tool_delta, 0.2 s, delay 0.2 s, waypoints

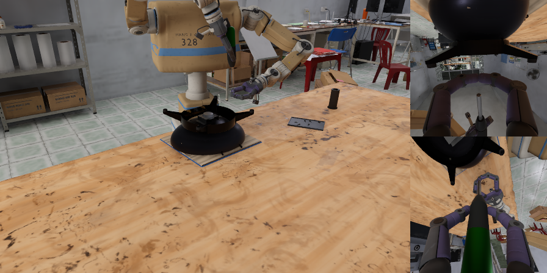R 99 230 1179, 43 89 13, -12 -9 99, 27, tips 0 -22 146, 0 22 146. L 118 399 1197, -73 17 -66, 67 0 -74, 0, tips 0 6 130, 0 -6 130. Base. Camera 542, 0 43 90, 100 0 0

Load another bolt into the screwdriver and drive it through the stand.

R502502523500500500486t500527488i500460478 L500500500t500494496i500511494 B500500499
